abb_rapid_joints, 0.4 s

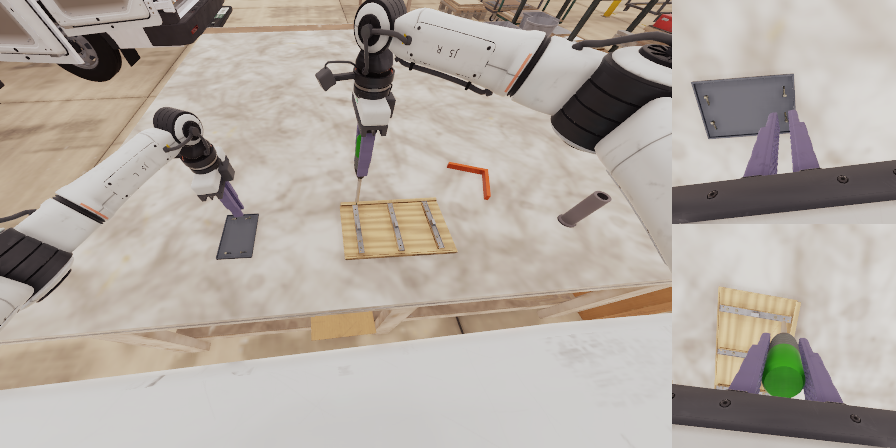R joints 92 21 -87 70 -89 93 -39, 556 -112 193, 0 2 -100, 100 -1 0, 37. L joints 60 31 -57 70 -117 93 -57, 564 228 53, 1 -6 -100, 100 3 1, 14. Torso joints 358. Base. Camera 142 -8 555, 56 -6 -82, -11 -99 0
T_ROB_R: MoveAbsJ [91.8,20.6,-87.4,70.2,-88.9,93.0,-39.5], vmax, fine, tool0;
T_ROB_R: g_MoveTo 37.4;
T_ROB_L: MoveAbsJ [60.0,30.6,-57.5,70.2,-116.7,92.7,-57.0], vmax, fine, tool0;
T_ROB_L: g_MoveTo 13.8;
Set_torso [358.0];
Set_base [0.0,0.0,0.0];

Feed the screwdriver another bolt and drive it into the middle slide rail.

T_ROB_R: MoveAbsJ [91.8,20.5,-87.4,69.9,-89.0,93.0,-39.7], vmax, fine, tool0;
T_ROB_R: g_MoveTo 27.2;
T_ROB_L: MoveAbsJ [61.3,29.3,-59.3,68.1,-118.5,93.9,-57.7], vmax, fine, tool0;
Set_base [-0.2,0.0,0.0];
